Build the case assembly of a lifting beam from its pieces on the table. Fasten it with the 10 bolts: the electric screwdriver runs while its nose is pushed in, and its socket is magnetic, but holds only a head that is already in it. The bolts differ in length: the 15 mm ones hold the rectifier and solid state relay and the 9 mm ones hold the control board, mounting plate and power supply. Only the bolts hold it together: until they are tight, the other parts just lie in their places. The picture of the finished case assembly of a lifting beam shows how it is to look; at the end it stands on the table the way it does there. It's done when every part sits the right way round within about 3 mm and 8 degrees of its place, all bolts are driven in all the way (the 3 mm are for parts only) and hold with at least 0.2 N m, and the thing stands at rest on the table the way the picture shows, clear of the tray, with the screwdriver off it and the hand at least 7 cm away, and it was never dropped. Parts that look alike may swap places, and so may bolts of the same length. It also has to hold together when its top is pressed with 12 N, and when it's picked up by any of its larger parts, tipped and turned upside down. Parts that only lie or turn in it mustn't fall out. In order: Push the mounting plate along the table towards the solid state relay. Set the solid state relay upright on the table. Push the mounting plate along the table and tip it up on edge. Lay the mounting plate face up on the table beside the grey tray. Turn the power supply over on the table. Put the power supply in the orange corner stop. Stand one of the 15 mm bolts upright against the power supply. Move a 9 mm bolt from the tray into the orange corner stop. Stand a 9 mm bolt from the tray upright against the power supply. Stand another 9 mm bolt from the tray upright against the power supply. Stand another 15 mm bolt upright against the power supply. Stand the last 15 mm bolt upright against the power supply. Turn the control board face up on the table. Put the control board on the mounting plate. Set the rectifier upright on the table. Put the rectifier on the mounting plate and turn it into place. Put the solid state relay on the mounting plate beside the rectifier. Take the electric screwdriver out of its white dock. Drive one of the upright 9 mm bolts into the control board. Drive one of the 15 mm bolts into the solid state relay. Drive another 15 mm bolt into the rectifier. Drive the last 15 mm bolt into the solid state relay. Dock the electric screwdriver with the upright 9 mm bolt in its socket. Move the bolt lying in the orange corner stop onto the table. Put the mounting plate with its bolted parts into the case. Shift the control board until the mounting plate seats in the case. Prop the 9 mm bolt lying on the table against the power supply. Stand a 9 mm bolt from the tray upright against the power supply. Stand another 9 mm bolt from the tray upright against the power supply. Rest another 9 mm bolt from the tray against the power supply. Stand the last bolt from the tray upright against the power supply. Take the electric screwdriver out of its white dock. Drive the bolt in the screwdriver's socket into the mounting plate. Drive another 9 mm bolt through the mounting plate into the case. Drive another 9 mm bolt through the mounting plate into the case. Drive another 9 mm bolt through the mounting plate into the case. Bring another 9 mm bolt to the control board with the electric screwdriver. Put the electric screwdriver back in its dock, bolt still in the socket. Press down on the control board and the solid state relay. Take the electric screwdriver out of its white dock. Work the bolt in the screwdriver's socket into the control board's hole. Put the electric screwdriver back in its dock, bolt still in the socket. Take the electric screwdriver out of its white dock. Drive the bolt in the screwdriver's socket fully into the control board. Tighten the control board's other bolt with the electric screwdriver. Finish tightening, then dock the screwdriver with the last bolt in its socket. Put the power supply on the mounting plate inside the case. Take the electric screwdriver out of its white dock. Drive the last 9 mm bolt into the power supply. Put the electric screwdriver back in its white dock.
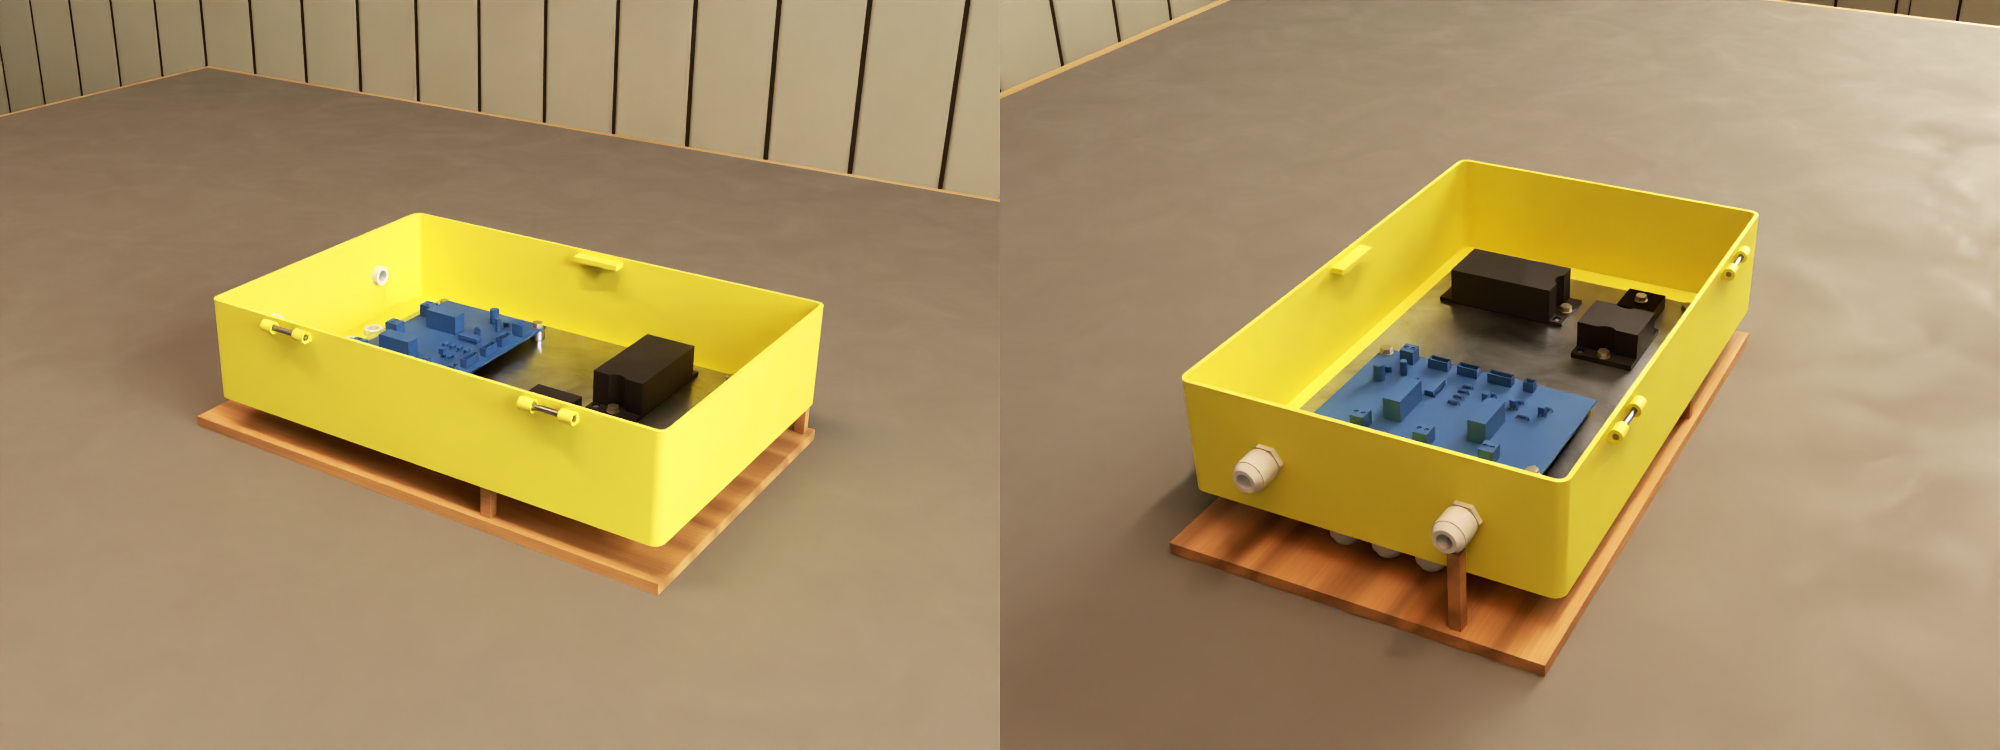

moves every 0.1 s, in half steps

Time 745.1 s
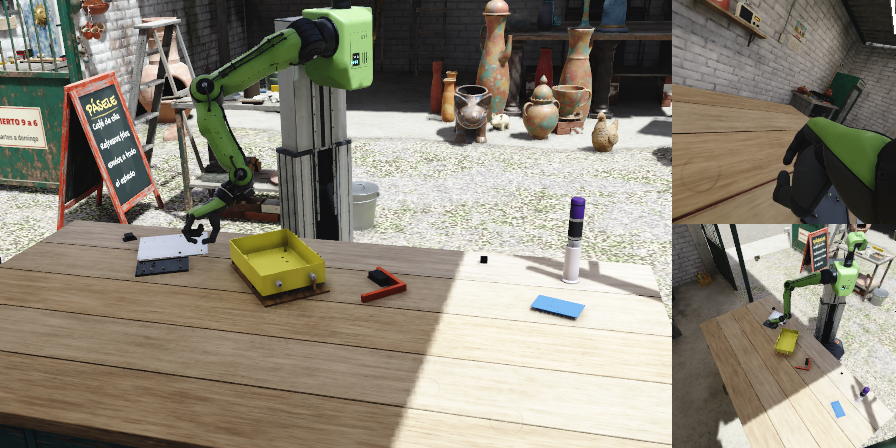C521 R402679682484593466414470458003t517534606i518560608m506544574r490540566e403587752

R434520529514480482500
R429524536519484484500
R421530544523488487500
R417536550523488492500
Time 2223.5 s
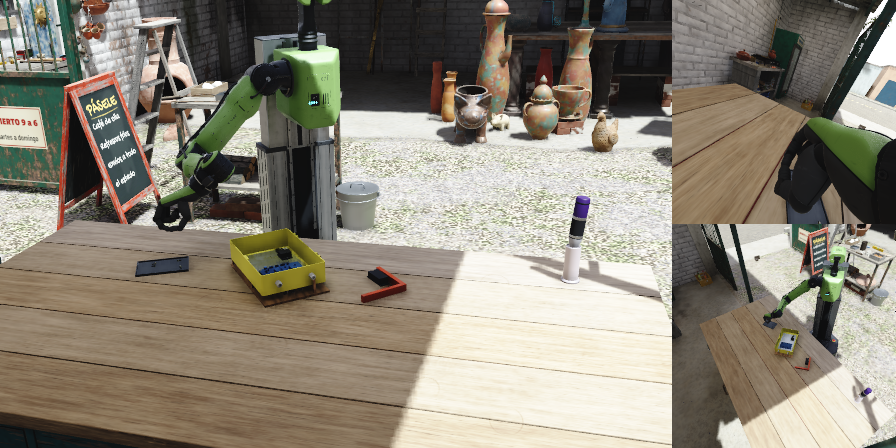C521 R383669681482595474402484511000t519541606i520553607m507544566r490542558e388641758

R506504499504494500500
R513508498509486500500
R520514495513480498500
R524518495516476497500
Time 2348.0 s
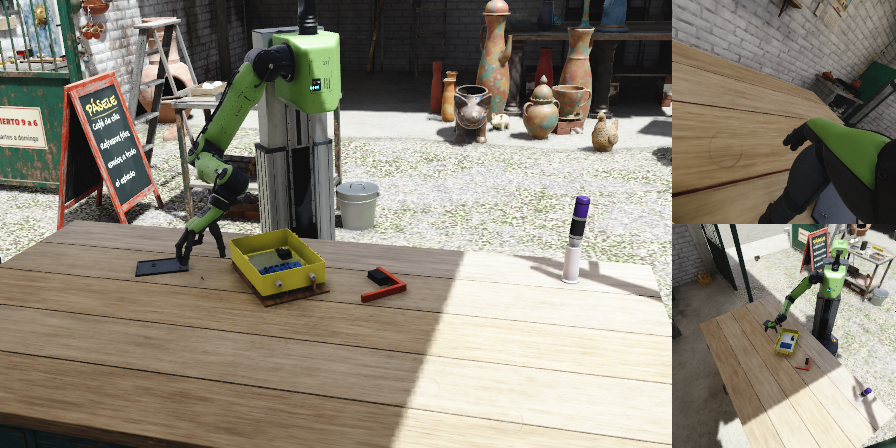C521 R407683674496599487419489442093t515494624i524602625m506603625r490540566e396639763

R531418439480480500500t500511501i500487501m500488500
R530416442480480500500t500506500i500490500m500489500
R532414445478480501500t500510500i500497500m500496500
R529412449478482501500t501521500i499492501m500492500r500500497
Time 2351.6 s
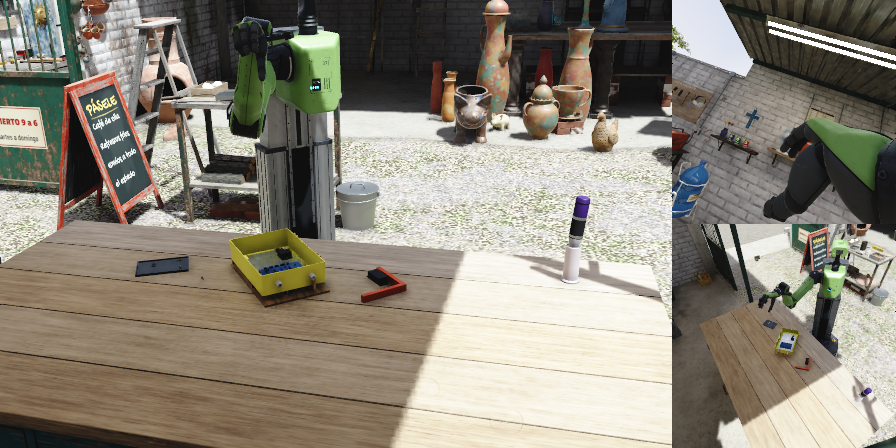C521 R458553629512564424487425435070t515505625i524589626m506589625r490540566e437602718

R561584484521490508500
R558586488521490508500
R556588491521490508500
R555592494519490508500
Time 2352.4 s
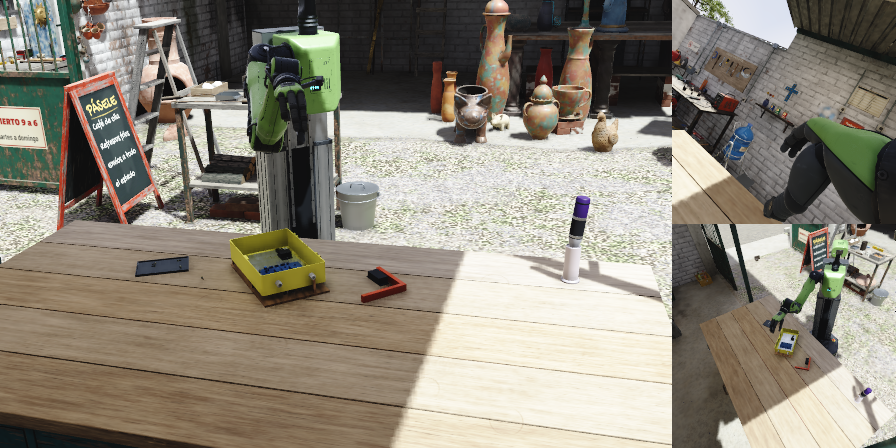C521 R480592629512584447505446416070t515505625i524589626m506589625r490540566e449614723

R544596514519490507500
R541596516517490508500
R538598520517490508500
R535596523517492508500
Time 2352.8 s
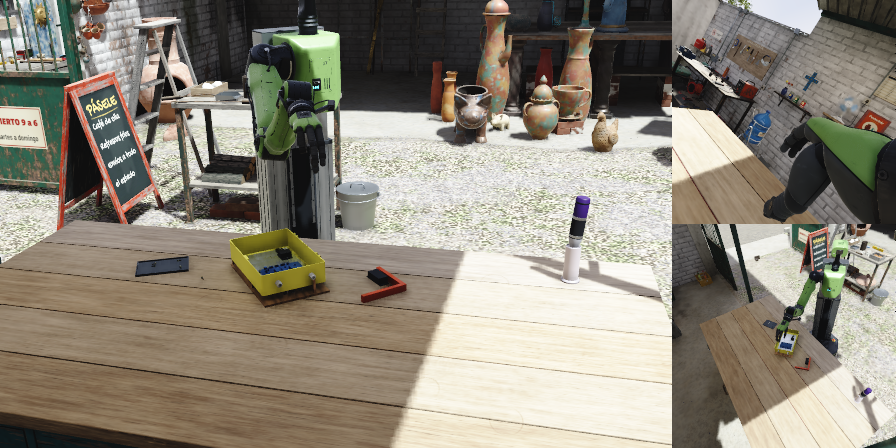C521 R488612633510590458514457411070t515505625i524589626m506589625r490540566e453621727

R533598528519492507500
R531598532519492507500
R528596536517492508500
R524596537517492508500
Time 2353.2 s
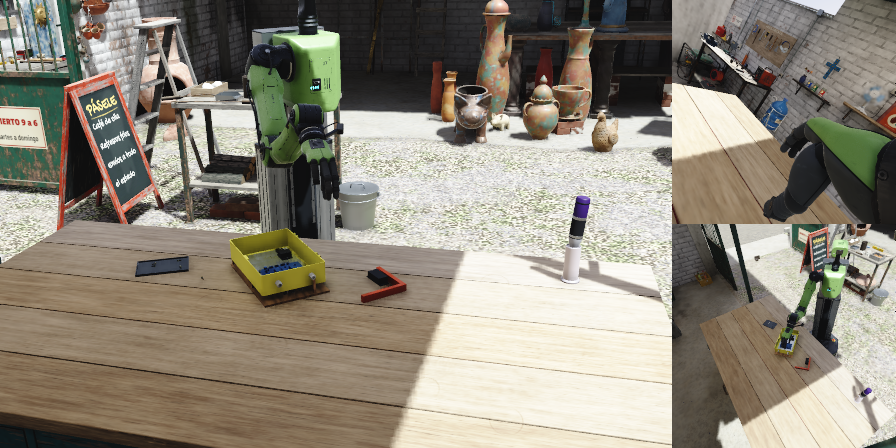C521 R493632640508595470521469407070t515505625i524589626m506589625r490540566e455629733

R523594540517492508500
R522594543517492508500
R520594546516492506500
R517596550516492506500
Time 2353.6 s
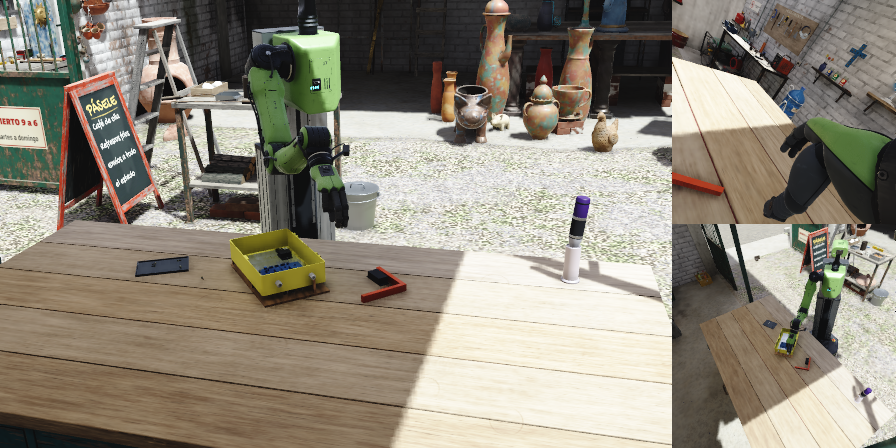C521 R497652650504598482527481406070t515505625i524589626m506589625r490540566e456636740

R515594550516492506500
R514590553516492506500
R510582553516492506500
R507570548513494505500
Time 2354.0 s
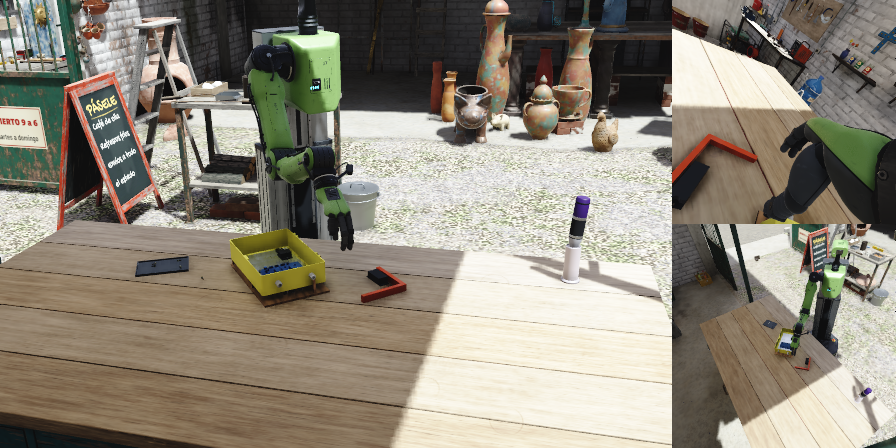C521 R499670661501600493533493406070t515505625i524589626m506589625r490540566e457643748

R506558541511496504500
R505546533508496503500
R503534525505496502500
R502518514503498501500
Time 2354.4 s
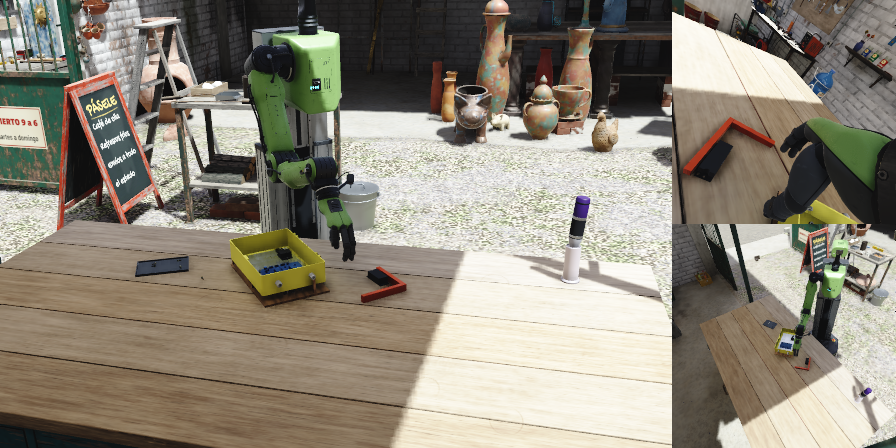C521 R500679667499600498536498407070t515505625i524589626m506589625r490540566e457646753

hold
hold
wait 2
B500500503
R514500502502498499500 B500500516
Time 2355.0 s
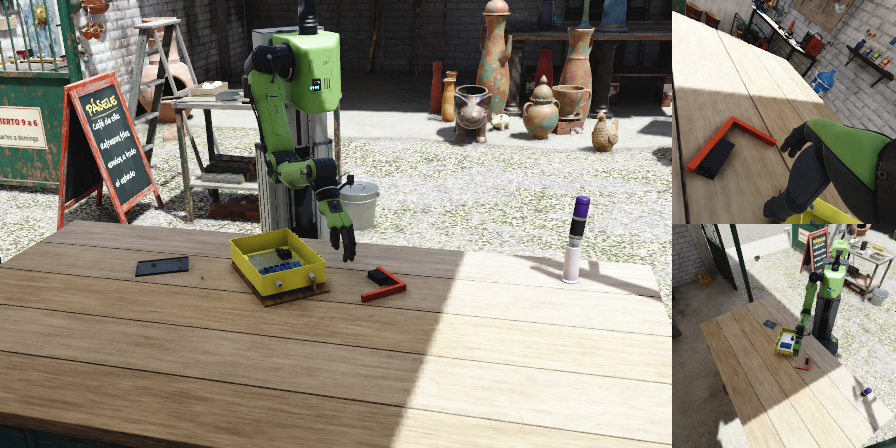C521 R500680668499600498536499407070t515505625i524589626m506589625r490540566e457647754

R538500506501492497500 B500500534
R565498511501486497500 B500500547
R562500515501486497500 B500500547
R530498508 B500500534
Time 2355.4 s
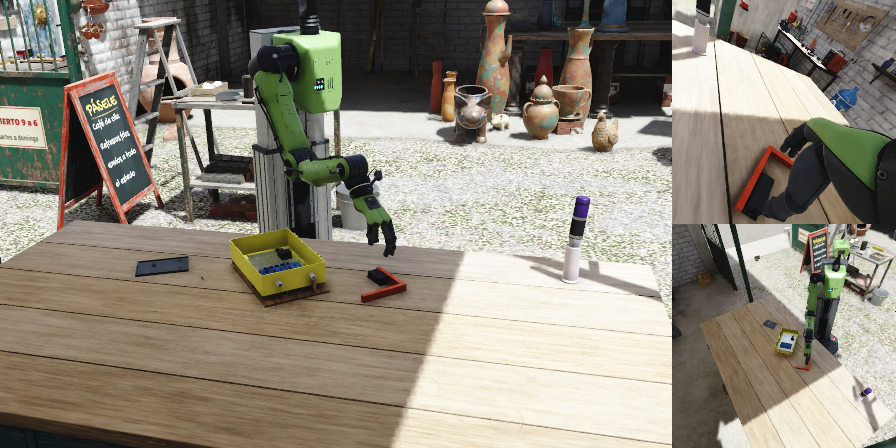C521 R529679675501600499553499415070t515505625i524589626m506589625r490540566e472645753

R482500495500504500500
R445498482499512503500
R438500481499514503500
R458500487499510503500
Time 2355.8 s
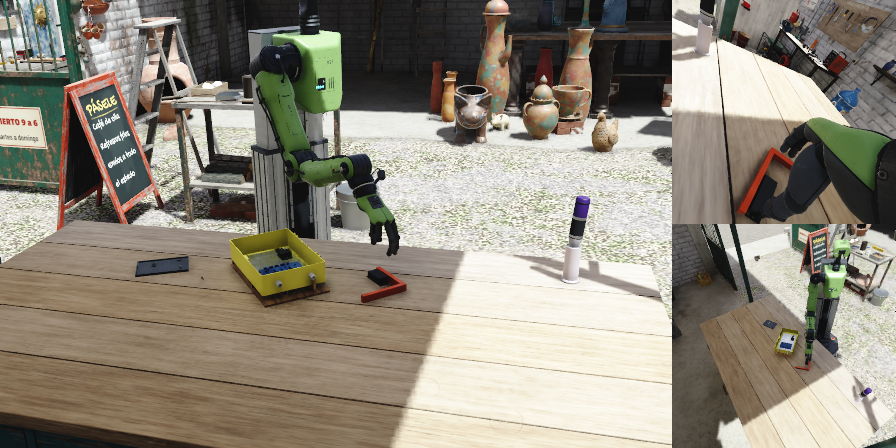C521 R525679674500600499550499414070t515505625i524589626m506589625r490540566e470646752

R482500495
R493500499
hold
hold
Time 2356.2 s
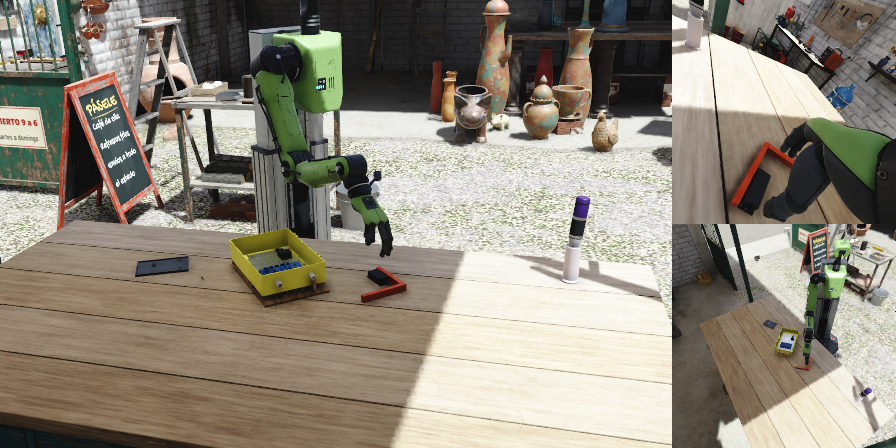C521 R522679673499600499548499413070t515505625i524589626m506589625r490540566e468647752

R502500499
R503500501
R500500500
hold
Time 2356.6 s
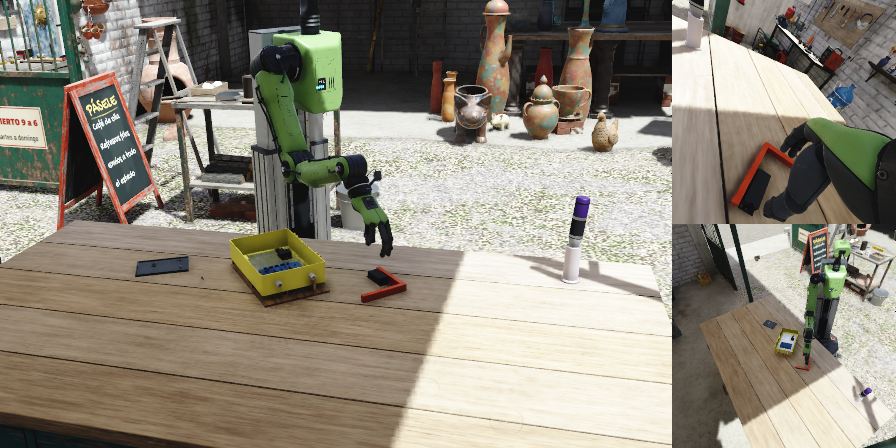C521 R522679673499600499548499413070t515505625i524589626m506589625r490540566e468647752

R498506501
R500516500e500516500
R500522500
R500516500e502520499
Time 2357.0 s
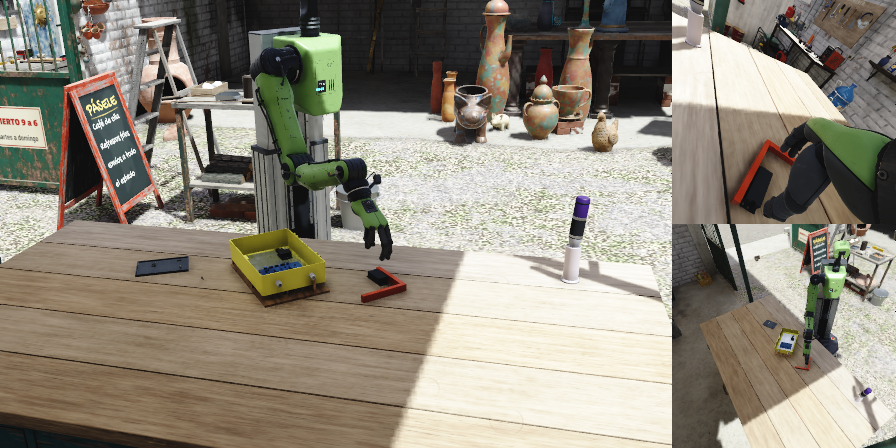C521 R522682673499600499548500413070t515505625i524589626m506589625r490540566e468649752

hold
hold
hold
hold
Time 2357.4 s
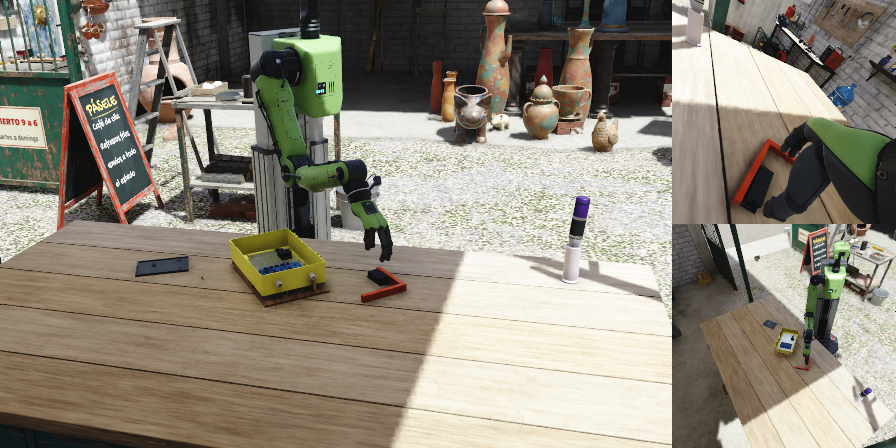C521 R522683673499600499548499413070t515505625i524589626m506589625r490540566e468650752

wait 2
R500506500
R501518502
R501528502
R501528502
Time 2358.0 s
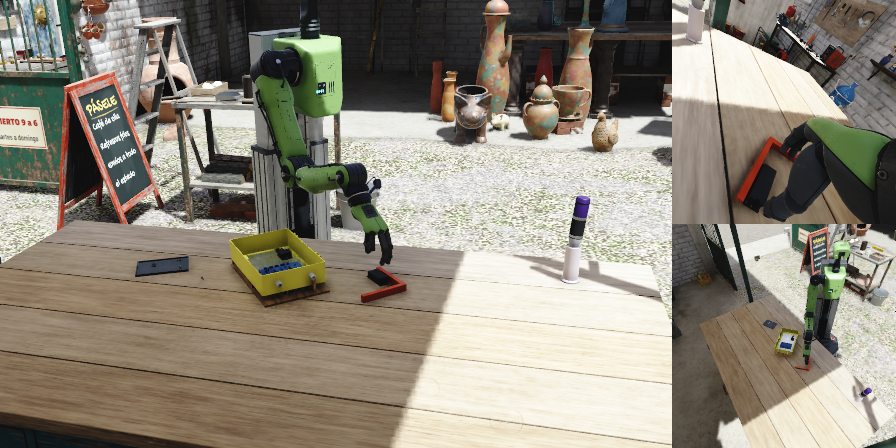C521 R522686673499600499549500413070t515505625i524589626m506589625r490540566e468651753

R502522499
R502518499
R500514500
hold
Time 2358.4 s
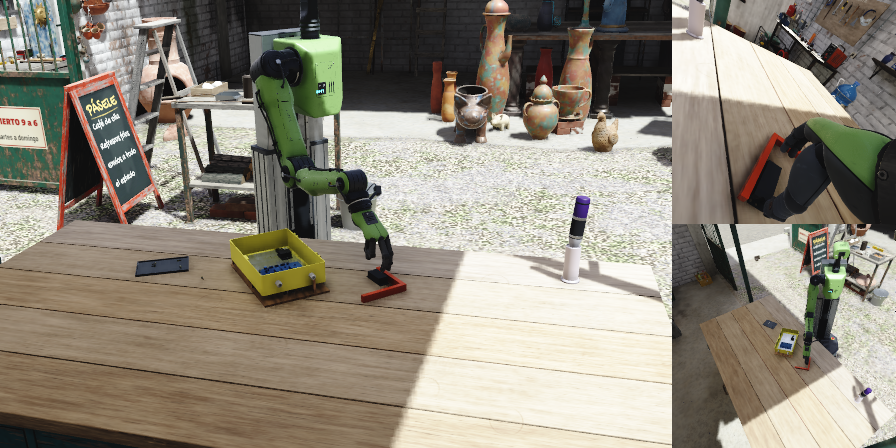C521 R522690673499600499549500413070t515505625i524589626m506589625r490540566e468651753

hold
hold
hold
hold
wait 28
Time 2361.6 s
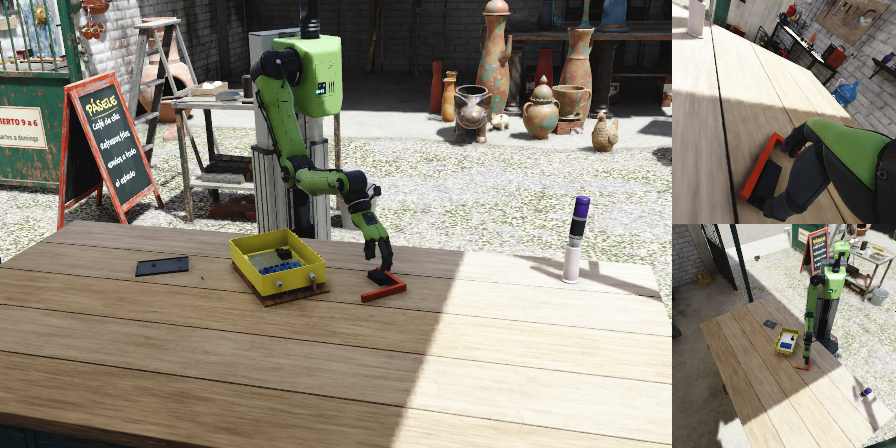C521 R522690673499600499549499413070t515505625i524589626m506589625r490540566e468651753

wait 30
R502504499
R504514500
R505522502502500499500
R504528503
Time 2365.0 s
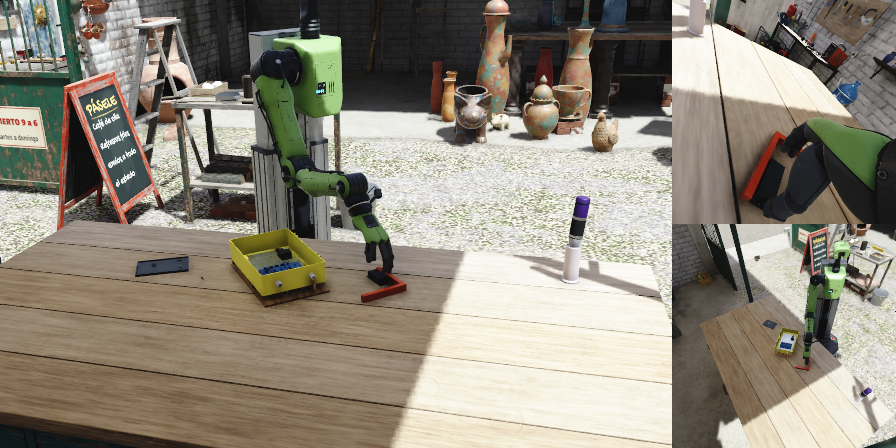C521 R523693674499600499549500413070t515505625i524589626m506589625r490540566e468651753

R500526500
R500524500
R500520500
R500516500
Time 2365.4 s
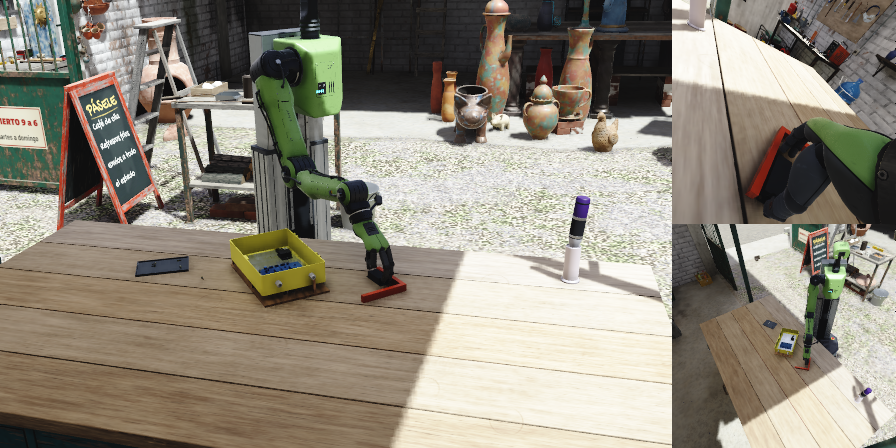C521 R523698674499600500549500413070t515505625i524589626m506589625r490540566e468651754

R500512500
R498508501
R500504500
hold
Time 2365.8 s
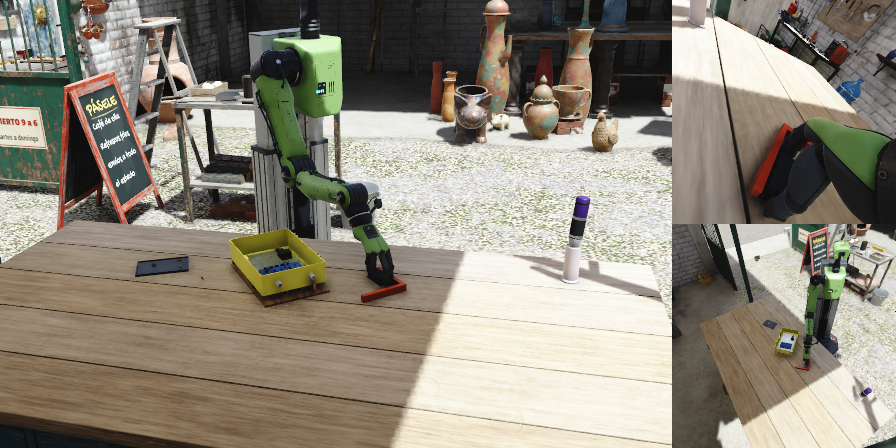C521 R523700674499600500549500413070t515505625i524589626m506589625r490540566e468651754

R500500500
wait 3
Rt500504500i500496500m500495500
hold
Rt500504500i500496500m500495500
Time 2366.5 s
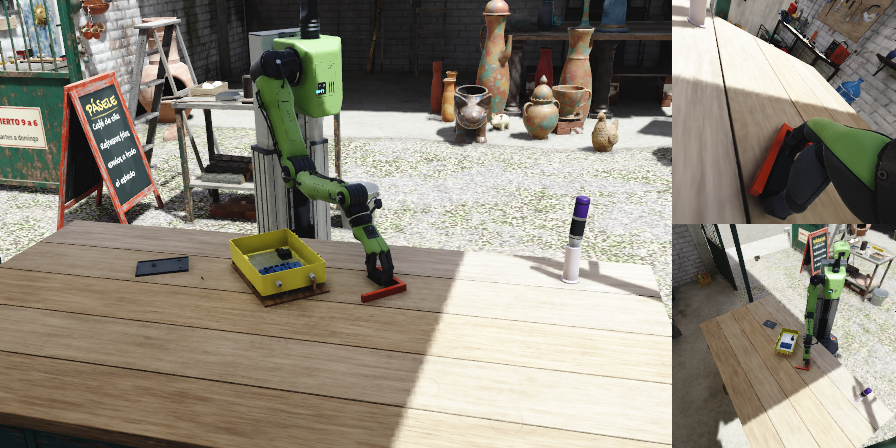C521 R523700674499600500549500413063t515508625i524586626m506585625r490540566e468651754

Rt500504500i500496500m500495500
Rt500504500i500495500m500495500
Rt500504500i500495500m500495500
Rt500504500i500495500m500495500
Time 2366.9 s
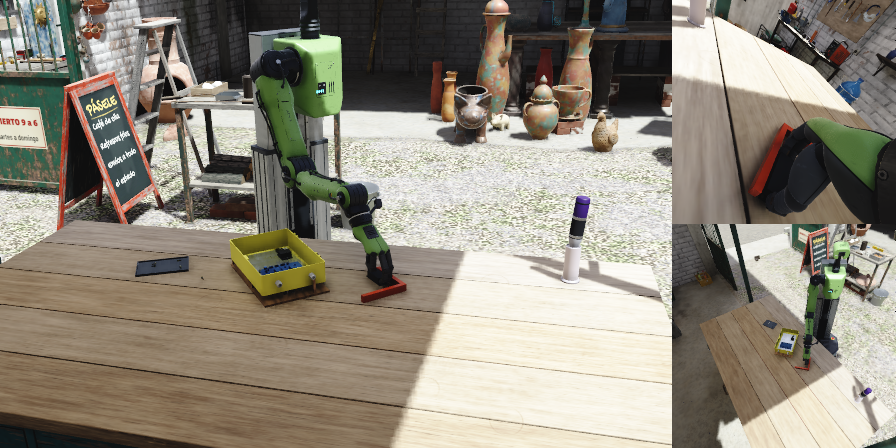C521 R523700674499600500549500413053t515511625i524580626m506580625r490540566e468651754

Rt500504500i500495500m500499500
Rt500501500i500499500m500499500
Rt500510499i499496499m500495499r500500498
Rt501519498i499492499m500491498r500500497
Rt501522496i499490498m500489497
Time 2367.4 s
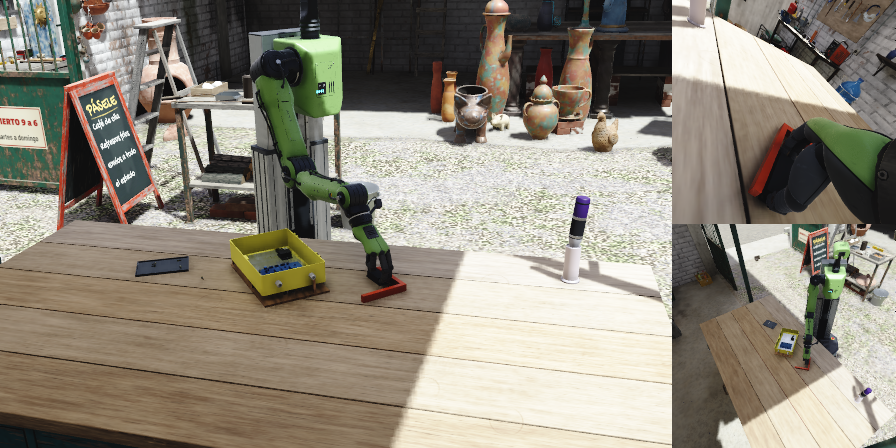C521 R523700674499600500549500413050t515513625i523579625m506579625r490540564e468651754

Rr500500497
Rt501522496i499488498m500488497r500500497
hold
Rr500500497
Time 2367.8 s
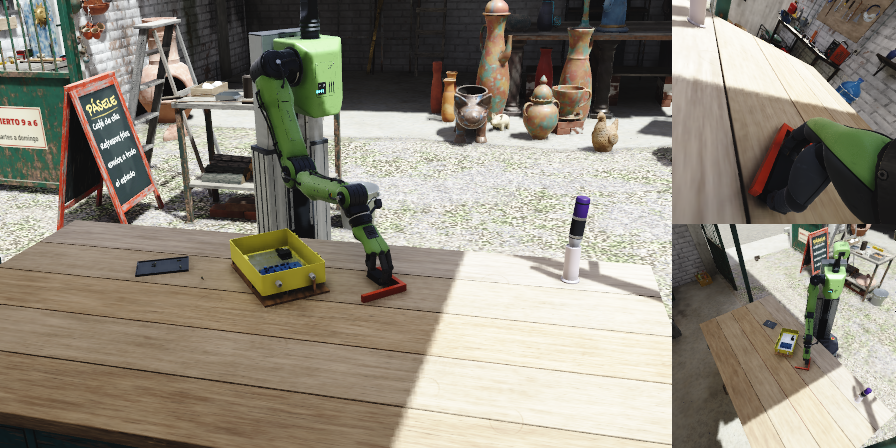C521 R523700674499600500549500413050t515514624i523578625m507578625r490540561e468651754

hold
Rr500501497
hold
Rr500501498
Rt502522496r500501498
Rr500501499
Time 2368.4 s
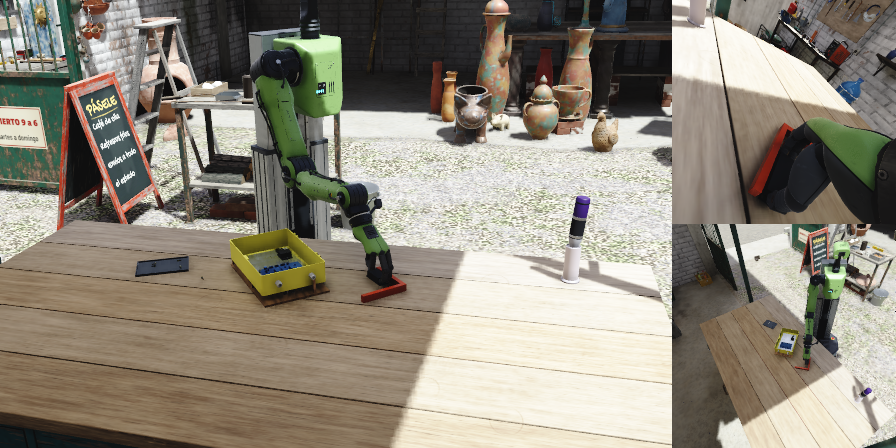C521 R523700674499600500549500413050t515514624i523578625m507578625r490542556e468651754

Rr500501499
hold
hold
hold
hold
Rt501522496
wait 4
Rm499488497
hold
hold
hold
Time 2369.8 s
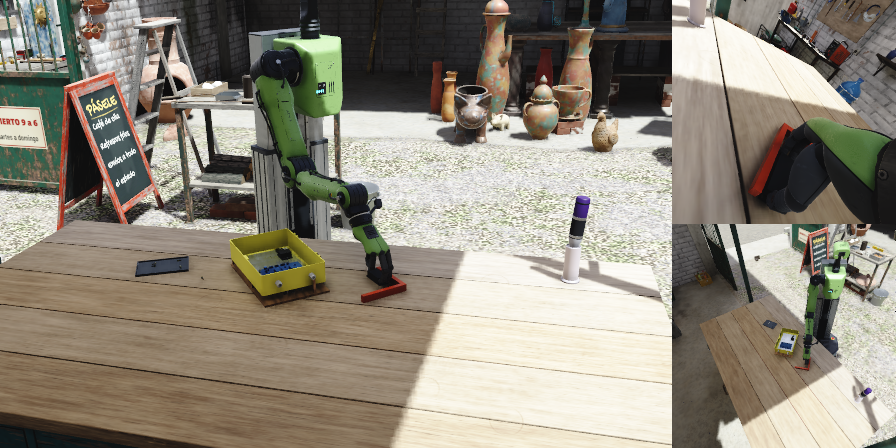C521 R523700674499600500549500413050t515514624i523578625m506578625r490543556e468651754

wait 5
Ri500488499
hold
hold
hold
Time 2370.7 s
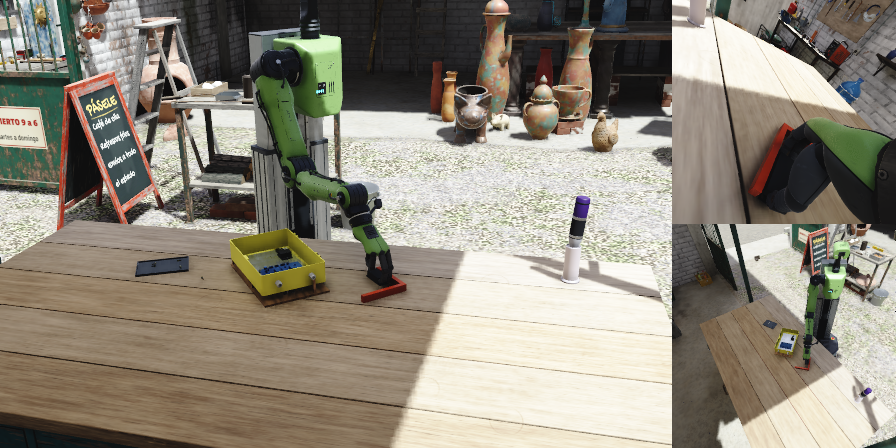C521 R523700674499600500549500413050t515514624i524578625m506578625r490543556e468651754

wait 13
R501500497
R502500495
R504500494
R504500494
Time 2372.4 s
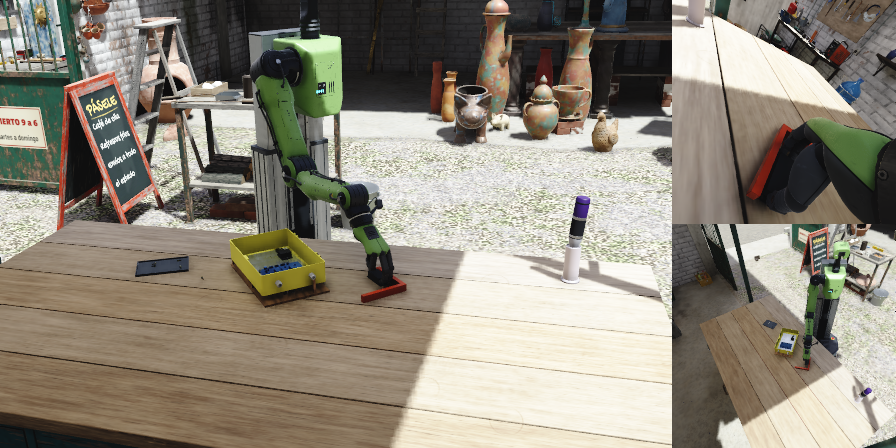C521 R524700673499600500549500413049t515513624i524578625m506578625r490543556e468650753

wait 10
Rt501519497i499490499m500490498
Rt500508499i499496499m500496499
Rt500499500i500501500m500501500
Rt500498500i500502500m500502500
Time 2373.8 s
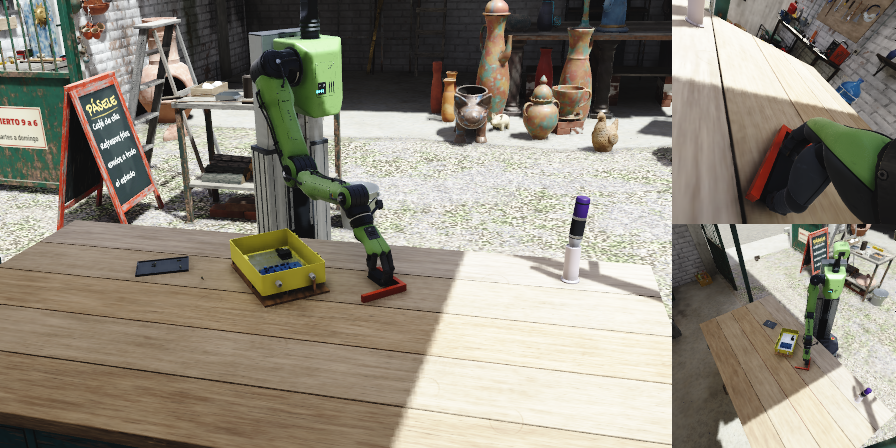C521 R524700672499600500549500413052t515512624i524579625m506579625r490543556e469650753

Rt500497500i500503500m500503500
Rt500497500i500504500m500504500
Rt500494500i500507500m500507500r500499504
Rt500496500r500497506
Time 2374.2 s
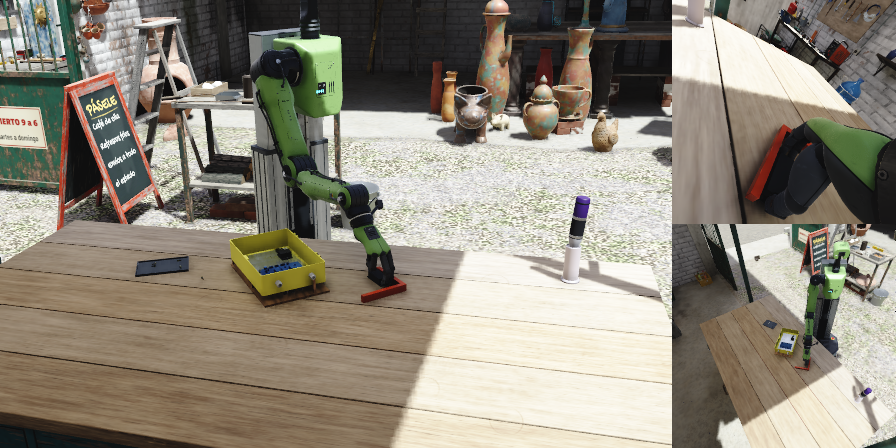C521 R524700672499600500549500413061t515508624i524584625m506584625r490542556e469650753

Rt500498500r500498508
hold
Rr500500504
hold
hold
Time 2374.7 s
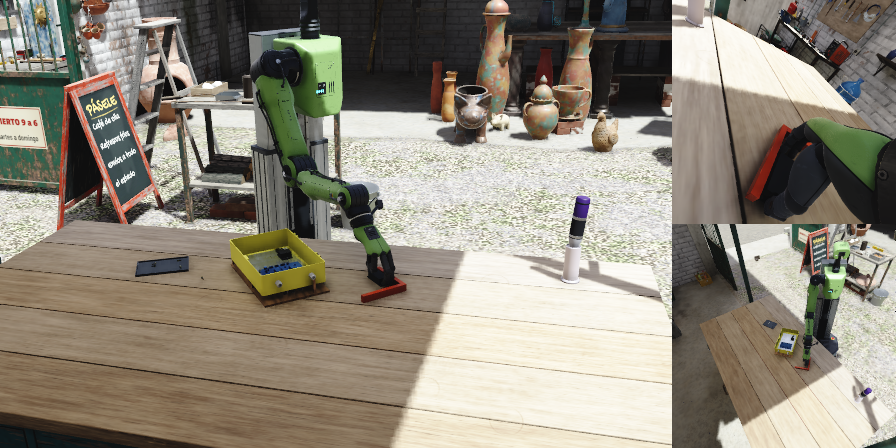C521 R524700672499600500549500413066t515506624i524587625m506587625r490540566e469650753

Rr500500501
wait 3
R500498500
R498494501
R498490501
R500488500
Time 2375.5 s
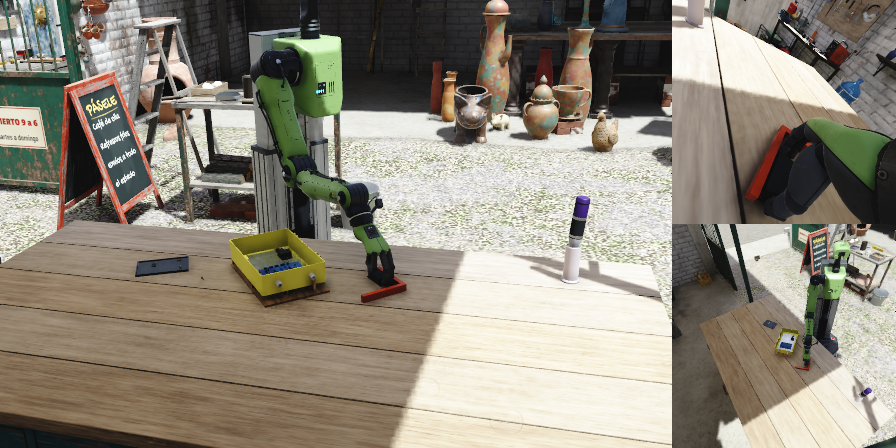C521 R523699672499600500549500413066t515506624i524587625m506587625r490540566e469650753

R502482499
R500476500
R500472500
R500472500
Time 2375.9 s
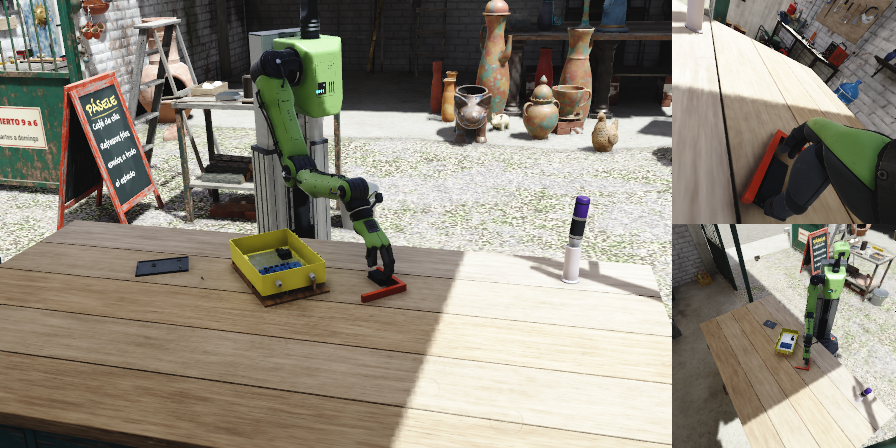C521 R524695672499600499549500413066t515506624i524587625m506587625r490540566e469650753

R500478500
hold
hold
hold
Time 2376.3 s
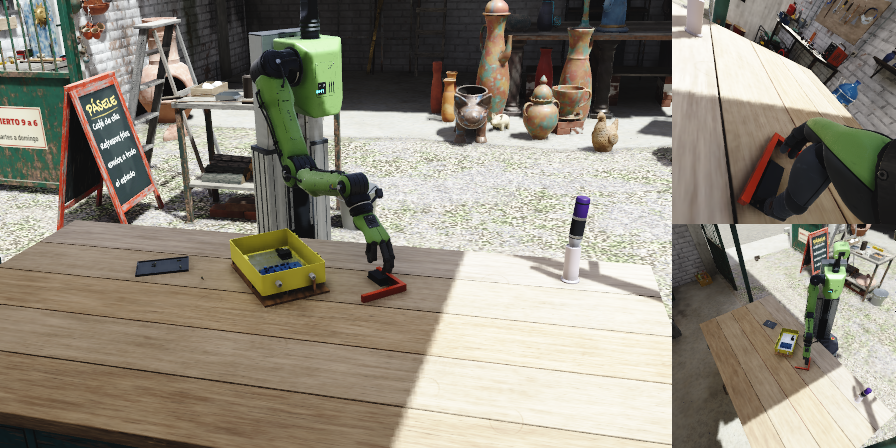C521 R523692672499600499549500413066t515506624i524587625m506587625r490540566e469650752

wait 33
Ri499501500
Rt500496501i498506501m499489498
Rt500489500i495512500m499466480
Rt500485499i494515498m499460462
Rt500486498i494512497m500472458
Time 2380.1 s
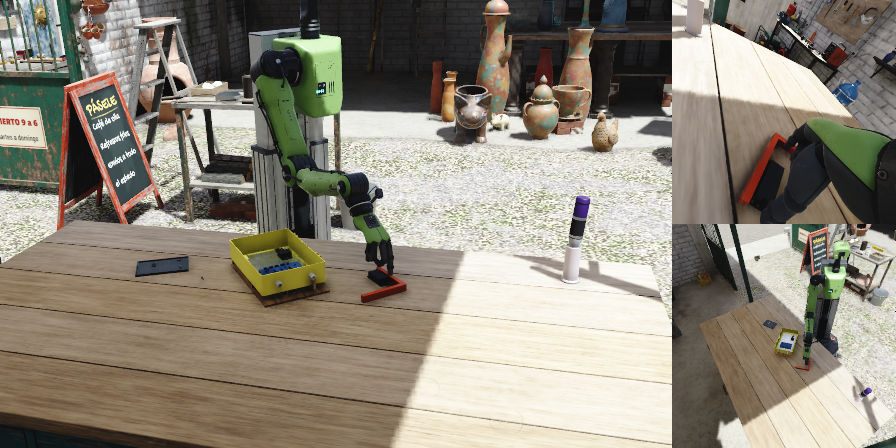C521 R523692672499600499549500413067t515493624i518601625m505549596r490540566e469650752

Ri498507498
Ri498502499m501497489
Rm501499494
hold
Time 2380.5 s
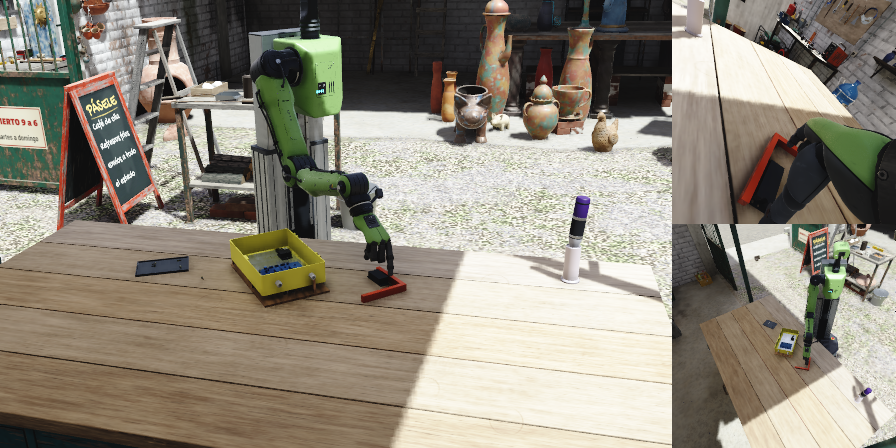C521 R523692672499600499549500413072t515487623i516605623m506543577r490540566e469650752

hold
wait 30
R500498500
R500492500
R500482500
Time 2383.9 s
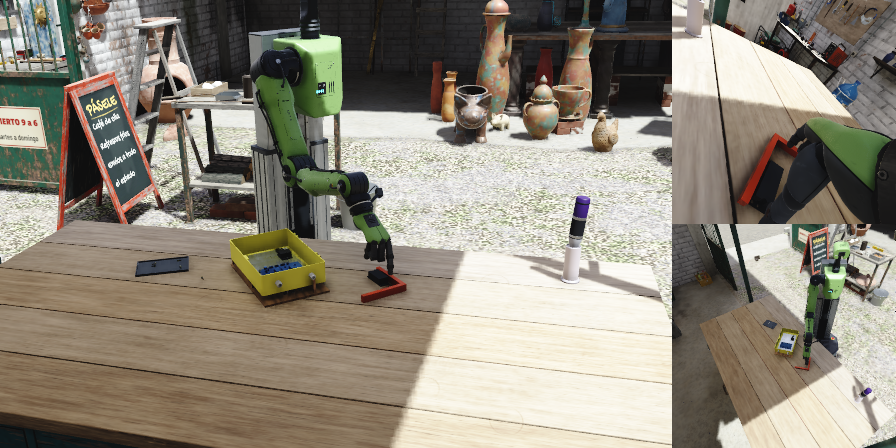C521 R524691672499600499549500413072t515487623i515605623m506543575r490540566e469650752

R500474500
R500464500500500500500
R500452500
R500444500498500501500t500506501i500487502
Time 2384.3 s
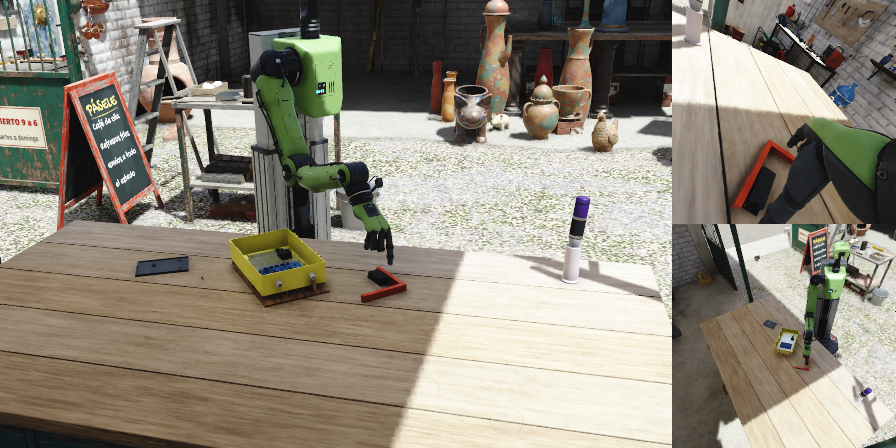C521 R523683672499600499548500412071t515488623i515605623m506543575r490540566e469649751

R500444500t500512502i500481496
R500446500t500513501i500483493
R502454499t500512498i500486483
R502466499t500510492i501489487
